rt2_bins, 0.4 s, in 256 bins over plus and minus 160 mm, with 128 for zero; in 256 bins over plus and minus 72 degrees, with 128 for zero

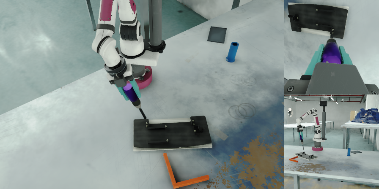R 287 73 207, -7 24 -97, 23 -94 -25, 37. Camera 812 264 857, -63 -18 -76, -21 98 -6

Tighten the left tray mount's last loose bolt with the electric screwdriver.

0 132 161 125 106 121 128 255
